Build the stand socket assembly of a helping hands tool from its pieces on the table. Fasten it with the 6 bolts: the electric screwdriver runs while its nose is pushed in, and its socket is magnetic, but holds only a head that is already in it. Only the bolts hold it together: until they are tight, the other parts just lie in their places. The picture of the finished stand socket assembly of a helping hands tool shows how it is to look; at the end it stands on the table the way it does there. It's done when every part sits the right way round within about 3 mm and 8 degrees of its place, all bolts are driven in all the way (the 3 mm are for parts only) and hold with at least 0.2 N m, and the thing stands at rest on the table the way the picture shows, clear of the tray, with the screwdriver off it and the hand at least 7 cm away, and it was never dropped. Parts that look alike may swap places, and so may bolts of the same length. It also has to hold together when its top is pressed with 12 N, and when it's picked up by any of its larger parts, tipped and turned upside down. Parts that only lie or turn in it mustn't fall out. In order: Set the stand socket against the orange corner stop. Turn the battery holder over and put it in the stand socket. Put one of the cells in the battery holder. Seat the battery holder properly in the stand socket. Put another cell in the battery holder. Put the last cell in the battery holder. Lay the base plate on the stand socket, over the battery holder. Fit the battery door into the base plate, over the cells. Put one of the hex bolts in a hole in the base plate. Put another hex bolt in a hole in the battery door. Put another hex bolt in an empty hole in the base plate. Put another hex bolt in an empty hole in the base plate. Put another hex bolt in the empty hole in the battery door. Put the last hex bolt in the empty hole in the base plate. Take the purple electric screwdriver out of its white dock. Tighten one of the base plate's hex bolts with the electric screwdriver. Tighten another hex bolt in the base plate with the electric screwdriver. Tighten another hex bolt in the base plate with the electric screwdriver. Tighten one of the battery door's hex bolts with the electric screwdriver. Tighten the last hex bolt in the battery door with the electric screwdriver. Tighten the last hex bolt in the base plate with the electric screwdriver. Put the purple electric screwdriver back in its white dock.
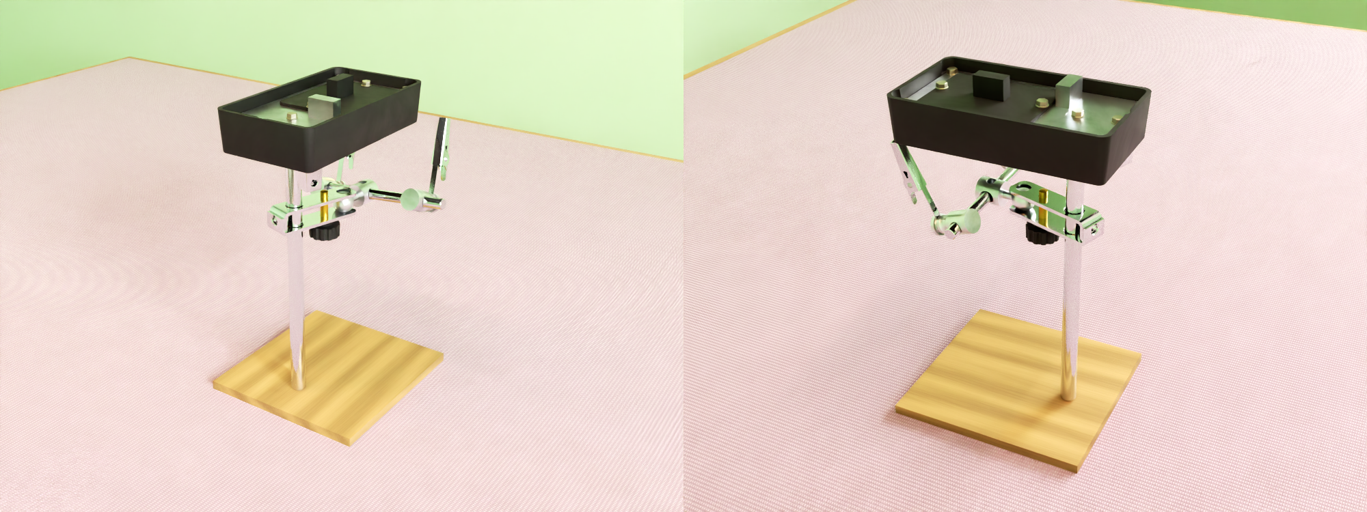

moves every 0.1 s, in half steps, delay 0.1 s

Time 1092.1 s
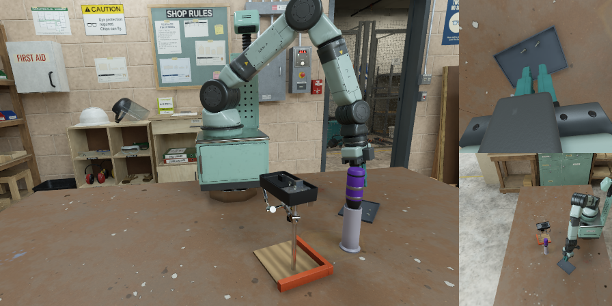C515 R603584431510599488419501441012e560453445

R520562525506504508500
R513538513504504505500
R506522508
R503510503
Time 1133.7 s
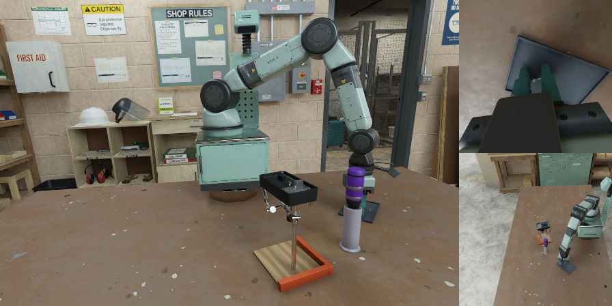C515 R598600427499600500513500599020e571467447

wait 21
R500498500
R500492500
R500486500500496500500
R500482497498488501500
R500482497498478501500
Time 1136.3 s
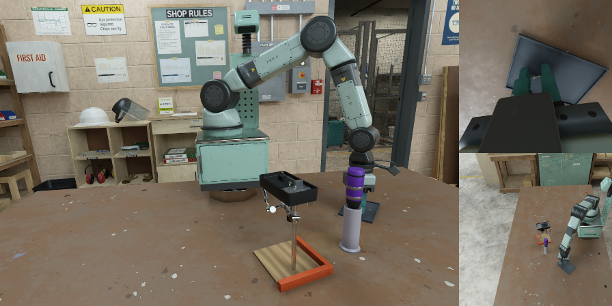C515 R598598427499600500511500599020e570466448

R500482497498466501492e488484492
R500486497498456501500
R501490494497448503500
R502494496497440503500
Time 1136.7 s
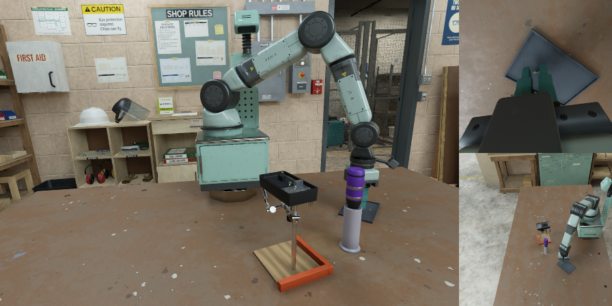C515 R599594426498600498480502598012e568463447

R502496496497438503500
R501496494498440504500
R502496493498444504500
R504496492497444503500
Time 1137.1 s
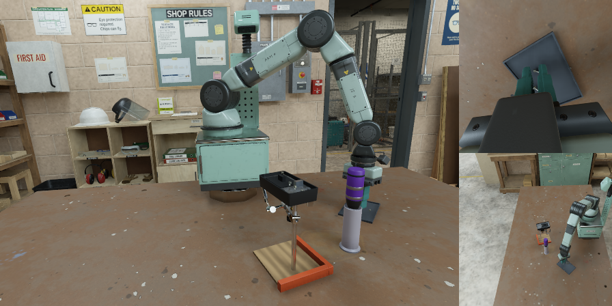C515 R599593424497600495440502580012e567462445

R503496495497440503500
R503494495498440504500
R502494493497440505500
R504498492497444505500
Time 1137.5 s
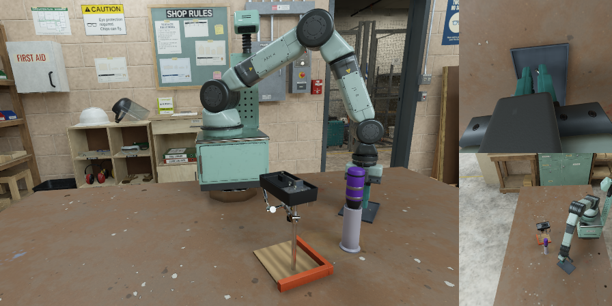C515 R600592423497600492412501547012e566462443

R503502495498448504500
R503504495497460503500
R503506497498470501500
R502506499498482501500
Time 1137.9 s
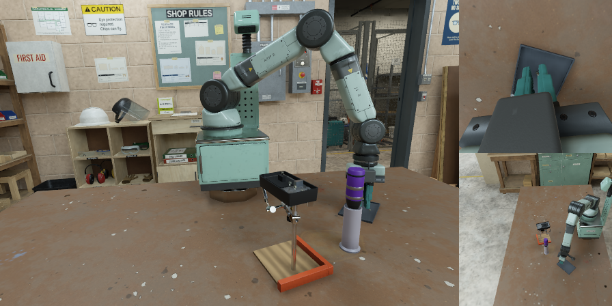C515 R600593422498599490402500517012e566463442

R499506498500492500500
R500504500500496500500
hold
hold
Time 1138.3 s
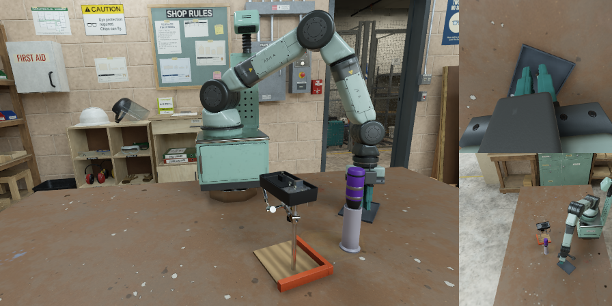C515 R600594422498599490401500513012e566463442

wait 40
R500502500
R500508500
R499512498
R499518498e504514492
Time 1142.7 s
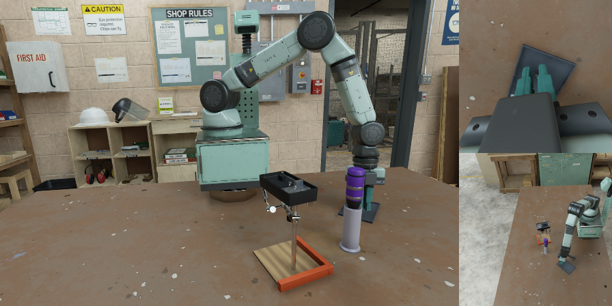C515 R600595422498599490401500513012e566464442

R499520498500502500500
R499520498
R499516498
R500510500
